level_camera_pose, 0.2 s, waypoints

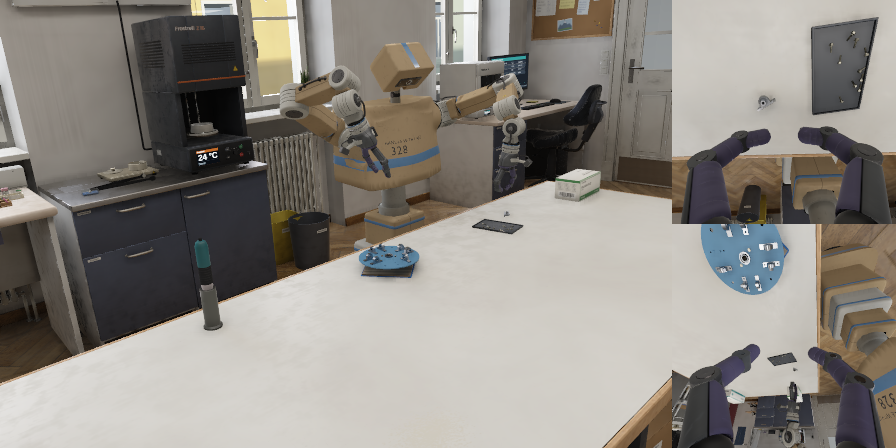R 113 367 1632, 39 90 20, -42 -1 91, 56, tips 0 -36 146, 0 36 146. L 576 541 1935, -12 99 5, -72 -5 -70, 28, tips 0 23 130, 0 -22 130. Base. Camera 643, -2 31 95, 100 7 0
R528592658539590520458499591056t500500500i500500500 L644635734488599505428495430028t500500500i500500500 B500500500

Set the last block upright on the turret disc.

R528592658539590519458499591055 L652637736464592513464499407027i500499500 B500501500
